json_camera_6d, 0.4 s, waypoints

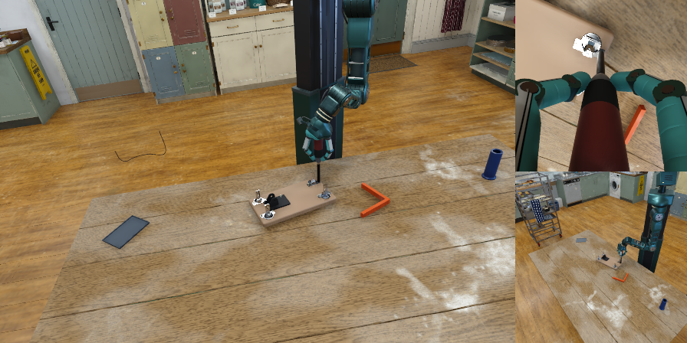R 231 -60 1325, 8 81 59, 97 -21 16, 24, tips 0 -21 152, 17 10 151, -18 10 152. Base. Camera 870, -11 -82 -56
{"arm": {"position": [0.231, -0.060, 1.325], "rotation": [-0.248, -0.552, 0.796, 0.965, -0.209, 0.156], "gripper": 0.024, "thumb": [0.000, -0.021, 0.152], "index": [0.017, 0.010, 0.151], "middle": [-0.018, 0.010, 0.152]}, "base": [0.000, 0.000, 0.000]}

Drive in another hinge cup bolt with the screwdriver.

{"arm": {"position": [0.231, -0.064, 1.323], "rotation": [-0.250, -0.558, 0.791, 0.965, -0.212, 0.155], "gripper": 0.009, "thumb": [0.000, 0.001, 0.140], "index": [-0.008, -0.007, 0.134], "middle": [0.009, -0.006, 0.134]}, "base": [0.000, 0.000, 0.000]}
